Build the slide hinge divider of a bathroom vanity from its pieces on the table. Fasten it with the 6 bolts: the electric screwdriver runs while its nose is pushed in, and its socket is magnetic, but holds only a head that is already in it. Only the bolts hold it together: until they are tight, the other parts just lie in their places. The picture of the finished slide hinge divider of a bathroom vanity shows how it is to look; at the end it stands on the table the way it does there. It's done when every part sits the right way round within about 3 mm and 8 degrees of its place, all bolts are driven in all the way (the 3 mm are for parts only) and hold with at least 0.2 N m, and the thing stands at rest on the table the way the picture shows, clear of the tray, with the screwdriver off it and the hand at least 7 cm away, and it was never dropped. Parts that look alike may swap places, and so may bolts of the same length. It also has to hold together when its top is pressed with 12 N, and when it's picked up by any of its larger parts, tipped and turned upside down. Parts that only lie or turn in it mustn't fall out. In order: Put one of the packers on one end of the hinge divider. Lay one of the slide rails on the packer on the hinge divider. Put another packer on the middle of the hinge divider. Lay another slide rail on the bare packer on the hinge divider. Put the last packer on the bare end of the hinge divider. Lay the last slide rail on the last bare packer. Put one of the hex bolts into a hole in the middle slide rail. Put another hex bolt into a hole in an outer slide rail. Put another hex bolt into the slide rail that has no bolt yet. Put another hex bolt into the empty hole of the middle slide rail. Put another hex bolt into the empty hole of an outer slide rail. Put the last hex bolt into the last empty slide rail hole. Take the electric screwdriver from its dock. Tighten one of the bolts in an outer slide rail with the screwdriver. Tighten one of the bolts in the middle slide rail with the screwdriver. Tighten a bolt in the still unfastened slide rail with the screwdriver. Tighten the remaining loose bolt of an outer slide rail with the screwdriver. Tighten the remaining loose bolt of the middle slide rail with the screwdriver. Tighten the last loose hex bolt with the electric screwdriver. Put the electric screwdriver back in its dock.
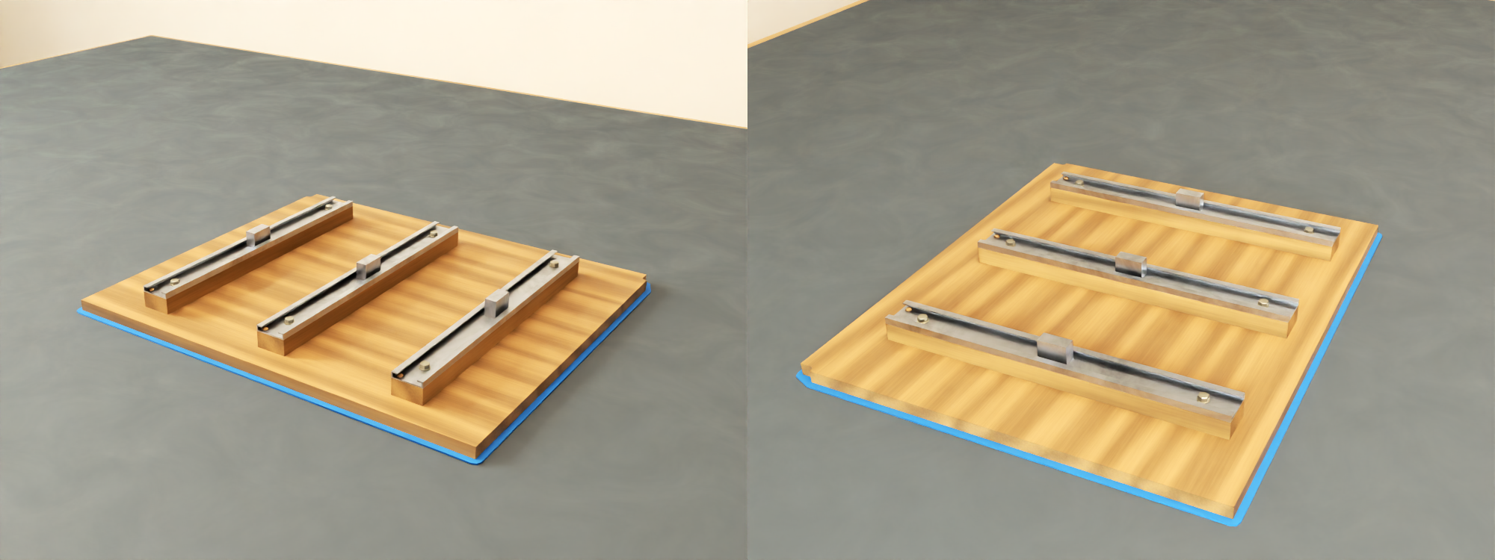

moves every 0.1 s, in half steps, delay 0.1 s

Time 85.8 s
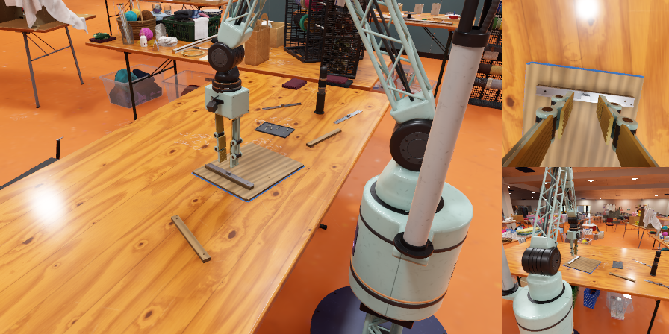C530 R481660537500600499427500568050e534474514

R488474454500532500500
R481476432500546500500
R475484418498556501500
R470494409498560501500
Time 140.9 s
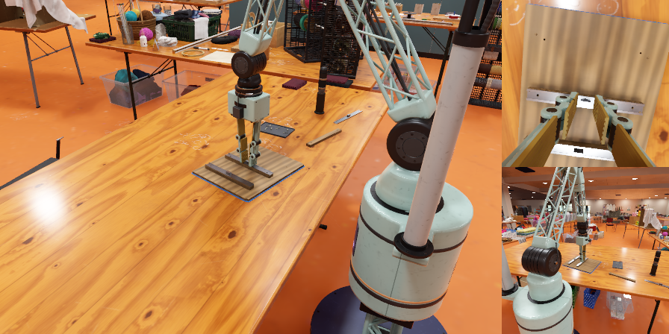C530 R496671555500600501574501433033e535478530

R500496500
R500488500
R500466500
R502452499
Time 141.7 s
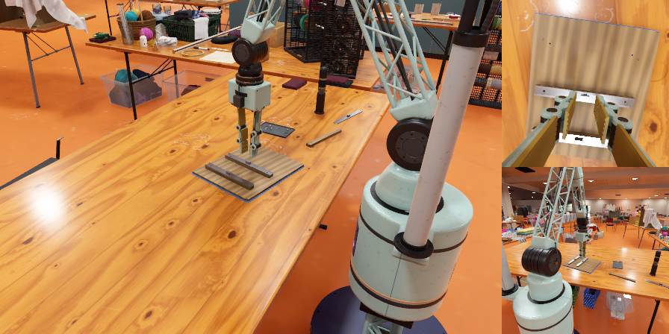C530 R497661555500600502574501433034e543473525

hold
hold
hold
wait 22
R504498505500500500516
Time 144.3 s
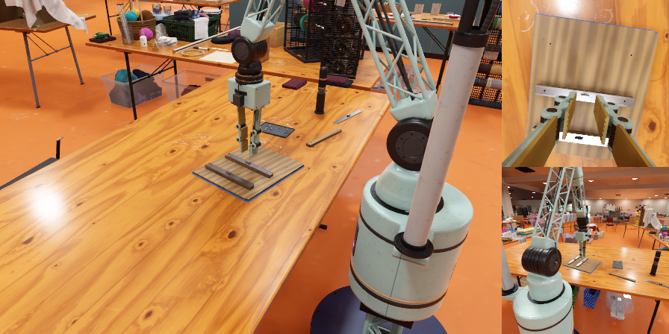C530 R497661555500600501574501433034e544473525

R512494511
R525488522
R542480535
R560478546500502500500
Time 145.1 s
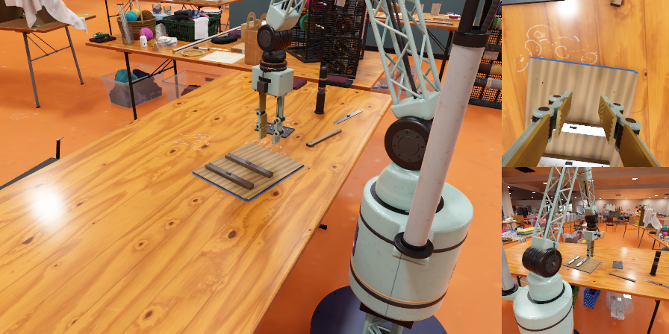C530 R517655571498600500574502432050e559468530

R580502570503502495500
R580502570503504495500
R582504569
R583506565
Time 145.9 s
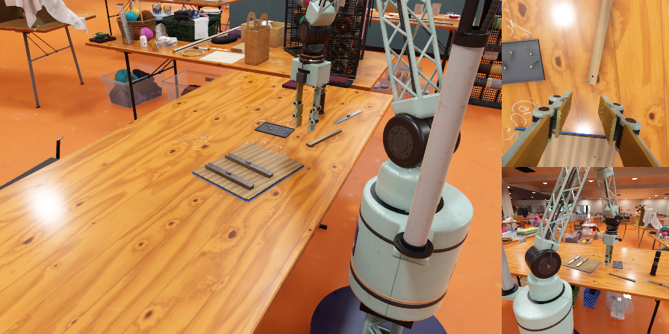C530 R555657601498600500571501430050e580471550

R582524563503504495500
R576534563
R568542559
R554538548
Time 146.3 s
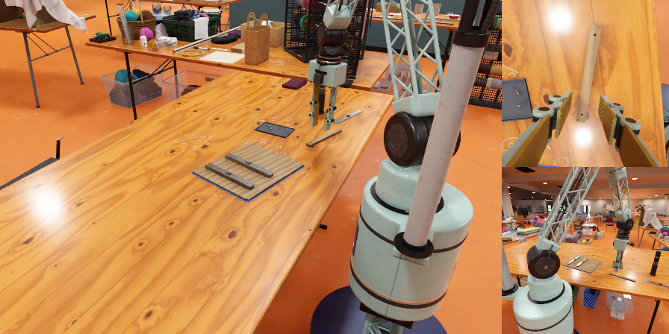C530 R571664615498600499570501429050e588476563

R537528533505502496500
R519516515
R508506506
hold
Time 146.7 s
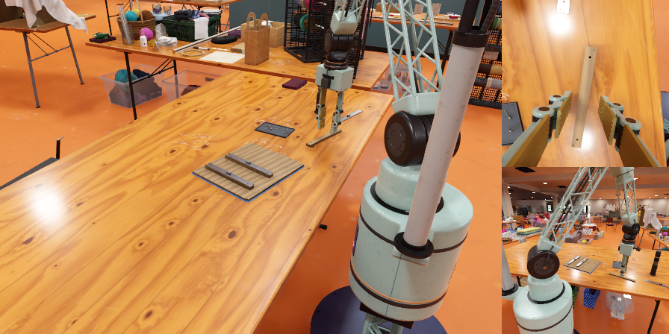C530 R577668619499600501570501428050e590479568

hold
hold
hold
hold
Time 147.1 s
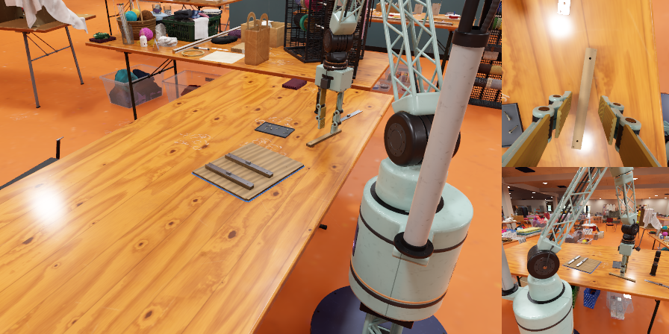C530 R577668619500600502570501428050e589479568

hold
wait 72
R498502499500500500488
R495512497
R493522498
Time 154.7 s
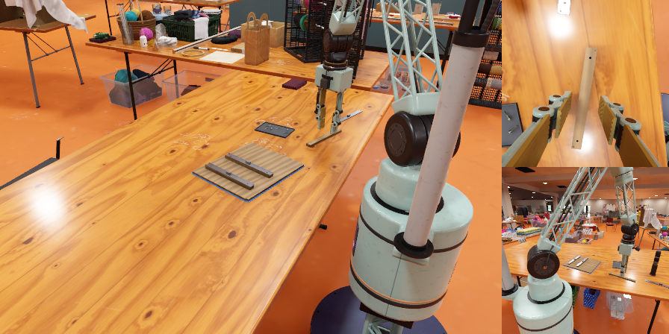C530 R576669619500600502570501428042e589479568

R491532499500502500500
R493534498
R495526497
R498514499500500500500
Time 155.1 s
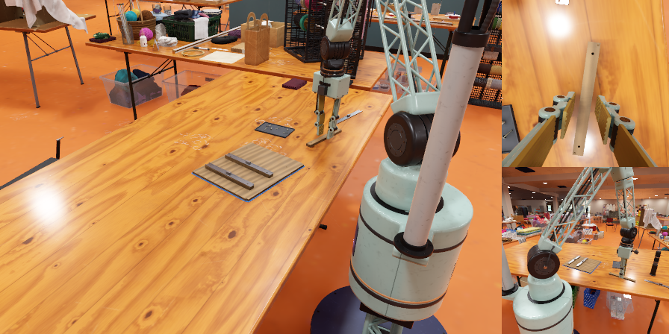C530 R575676619500600501569501428038e587483574

R498508499
R500504500
hold
R500500500
hold
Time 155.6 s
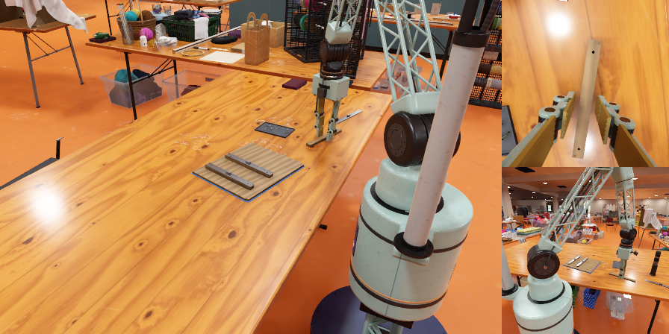C530 R575677619500600501569501428038e586484575

R500500500500500500462
hold
hold
hold
hold
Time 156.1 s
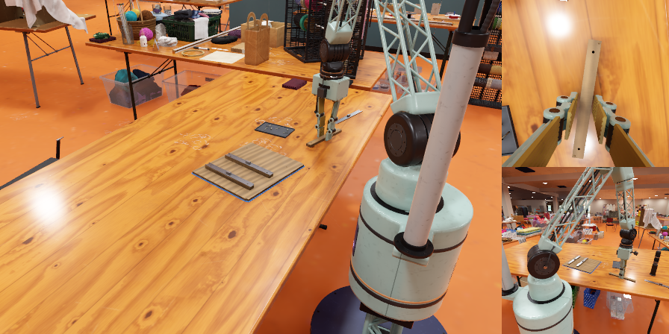C530 R575677619500600501569501428021e586484575

hold
hold
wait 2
R500494500
R500486500
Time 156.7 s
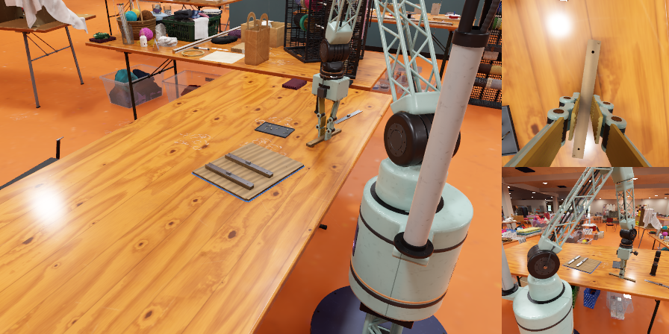C530 R575677619500600501569501428020e586484575

R500472500
R500462500
R500462500
R498474501
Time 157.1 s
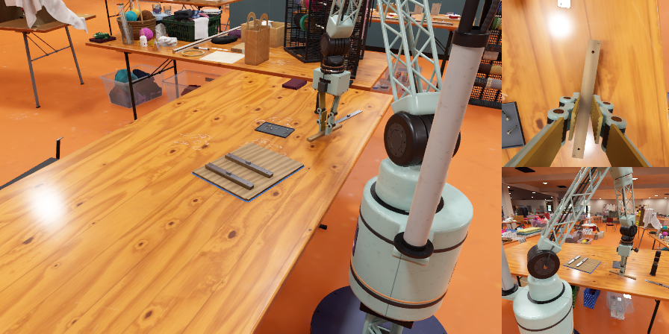C530 R575669619500600502569501428020e588479568

R498488501
hold
hold
R501500502
hold
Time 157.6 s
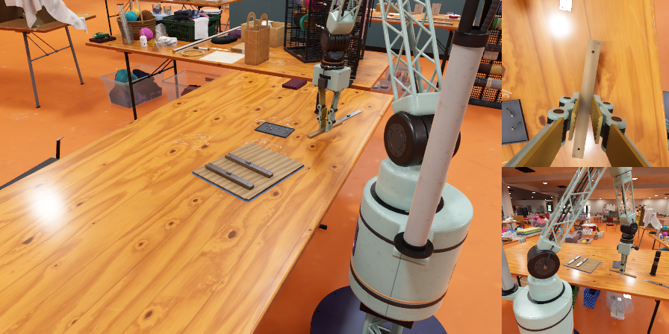C530 R575668619500600501569501428020e588478567

hold
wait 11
R498498499
R493492496500494500500
R483482491500486500500
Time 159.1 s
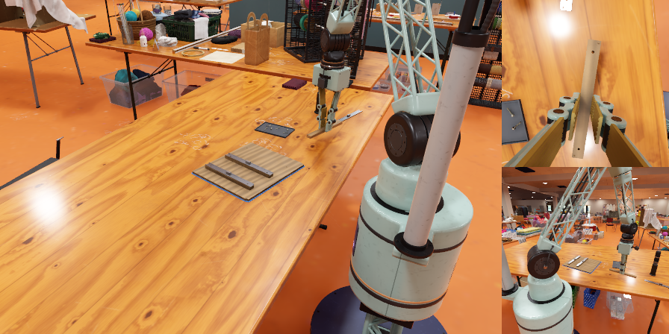C530 R574667619500600501569501428020e588478567

R469470480500476500500
R455464470500464500500
R440466460498452501500
R429476453498442501500
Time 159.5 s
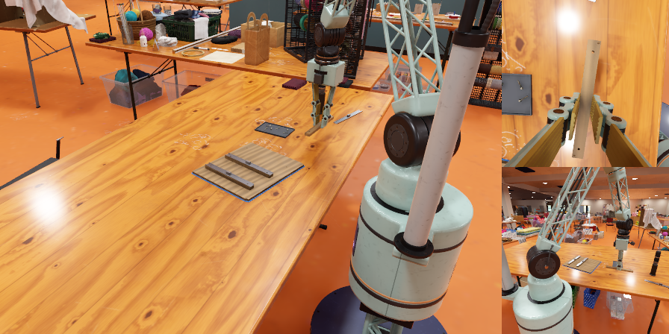C530 R565660612500600502587501450020e583473557

R423486446498438501500
R422492442497436503500
R420498445497436503500
R420502445495436504500
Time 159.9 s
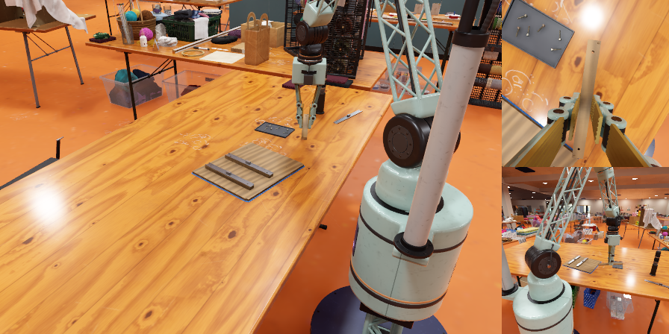C530 R548658600501600503600499497020e574471548

R418504445495436504500
R421508447497436503500
R423516446497436505500
R427524447497438505500
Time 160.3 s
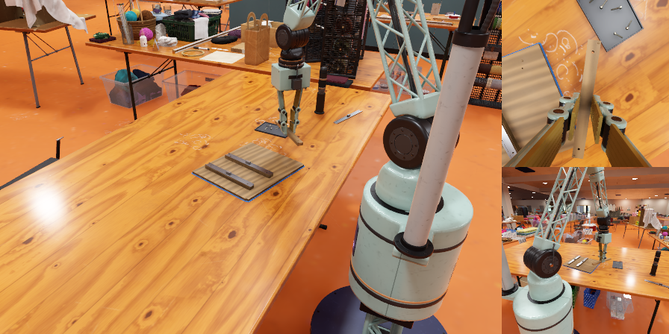C530 R533659590501600502592498539020e566471543

R435534453495444504500
R447540462495454504500
R463534476497470503500
R481522485497484505500
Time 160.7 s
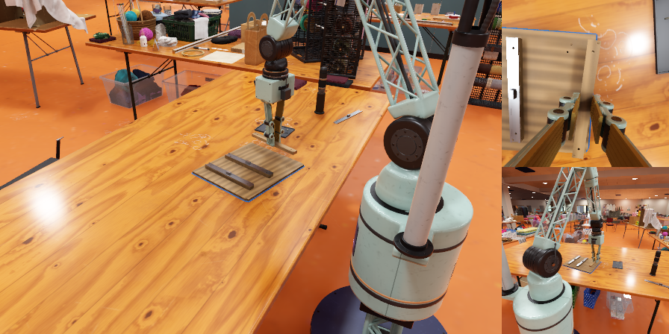C530 R520666580501600501570499571020e554475542

R492512494
R499504498499498502500
hold
hold
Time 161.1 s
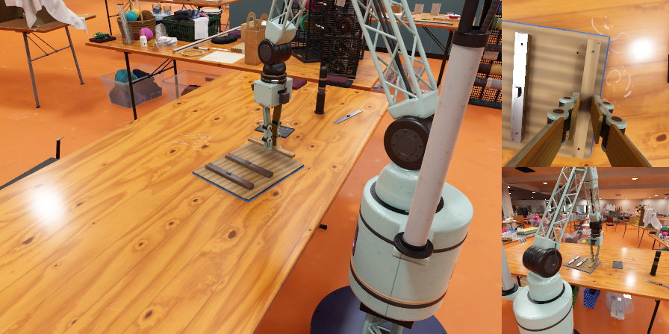C530 R519668579499600501567500575020e551476544

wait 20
R498502499
R494504494
R490508488
R487514485
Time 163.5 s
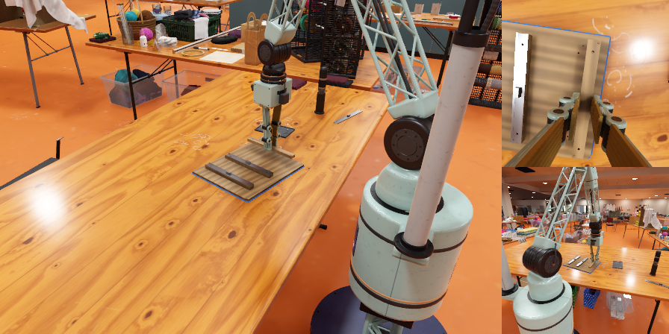C530 R518669578499600501567500574020e550477544

R487520483
R487520485
R490516488
R494512495
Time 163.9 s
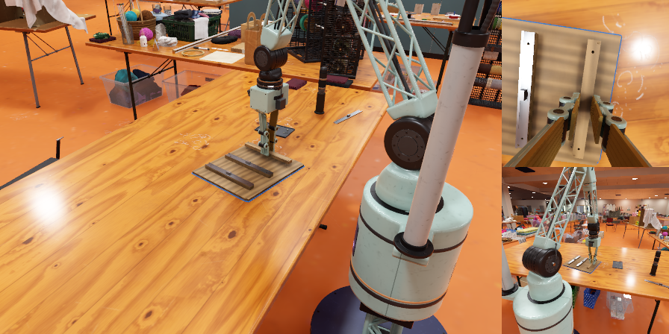C530 R515672575499600501567500575020e546479544

R498508499
R499506498
R499506498
R499508498
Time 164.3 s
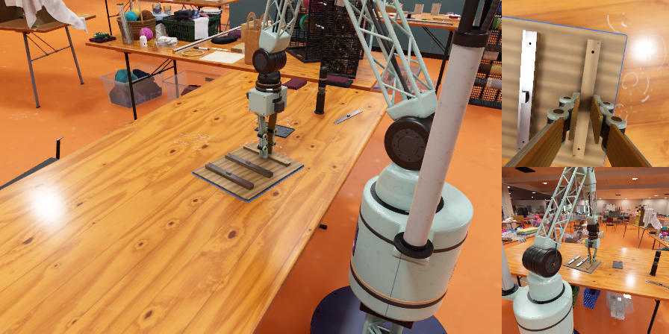C530 R514674574499600500567500575020e544480545

hold
R499506502
hold
hold
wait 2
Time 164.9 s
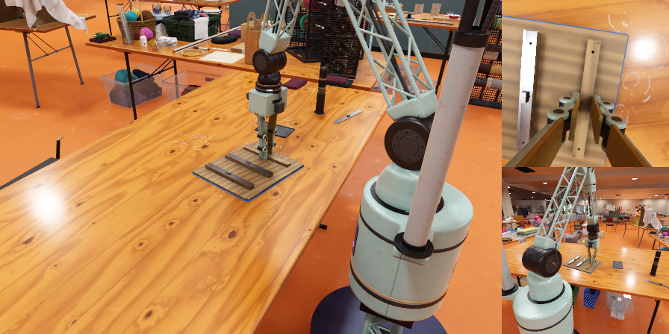C530 R514675574499600500567500575020e544480545

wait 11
R498506501500500500515
R498506501500500500514
hold
R500504500
hold
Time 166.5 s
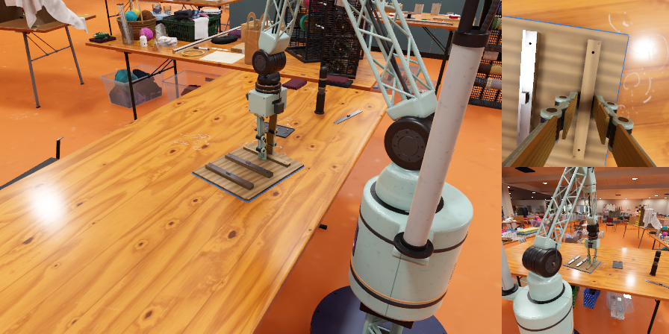C530 R514675574499600500567500575034e543481545

hold
R500502500
R500500500
R500498500
R502494499
R500480500
R498460501
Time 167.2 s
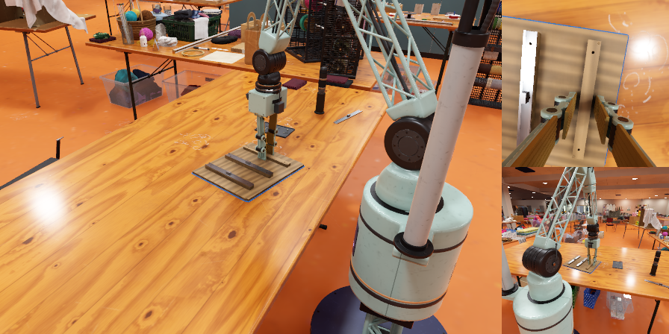C530 R514675574499600500567500575034e544480545

R498454501
R500462500
R500480500
hold
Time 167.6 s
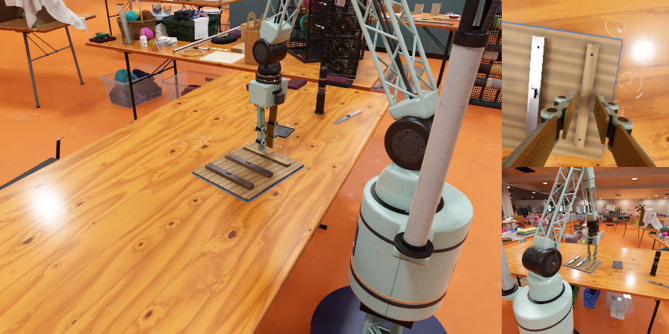C530 R514665574499600501567500575034e550475539

R500500500
hold
hold
hold
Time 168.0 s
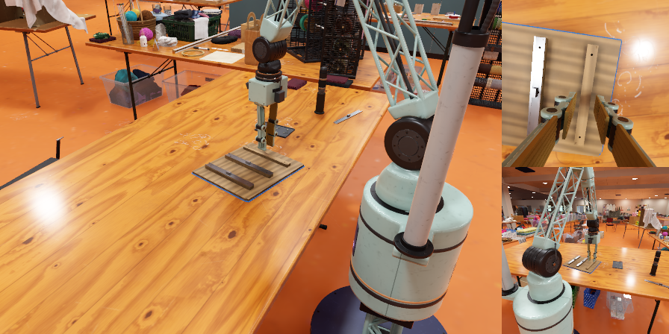C530 R514665574499600500567500575034e550475539

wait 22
R500500500500500500516
R506498505
R514494510
R526488523
R539482538
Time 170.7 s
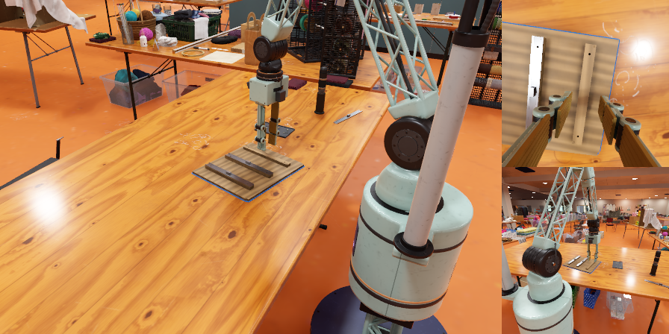C530 R515664575499600500567500575050e552474539

R552478553
R562476565502502499500
R568478571
R572484570501502498500
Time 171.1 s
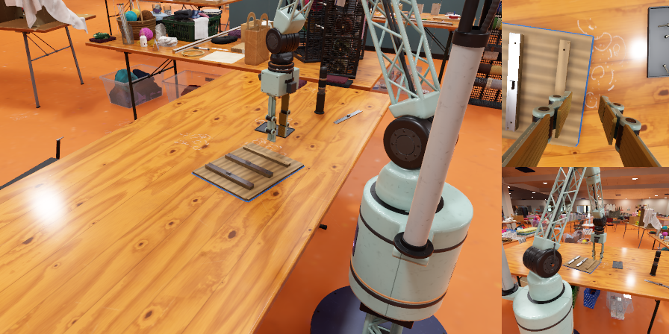C530 R528659588498600500567501574050e564472544

R572490570
R570494571
R570494571
R572496570
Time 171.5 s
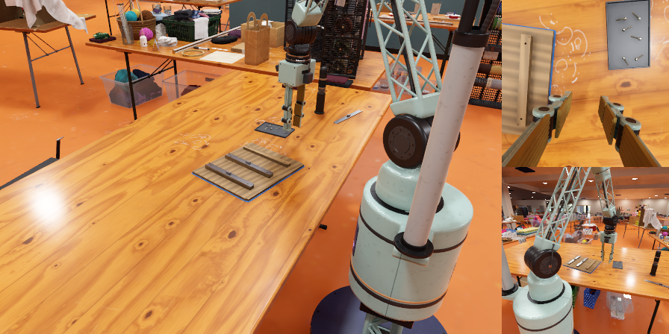C530 R542657602497600499567502574050e572472549

R570498573503502495500
R568500573
R568498571
R569498567
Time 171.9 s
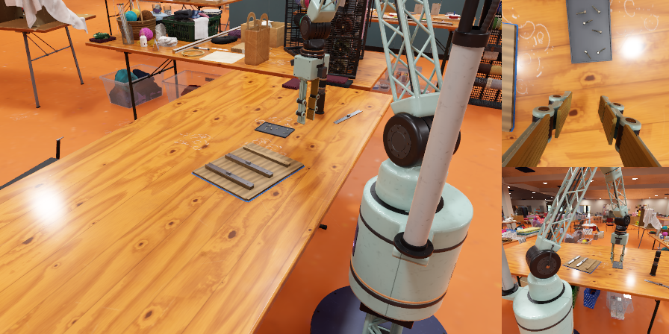C530 R559656619498600499568502573050e583475559

R570502566503502497500
R574506570
R575508573
R573510576
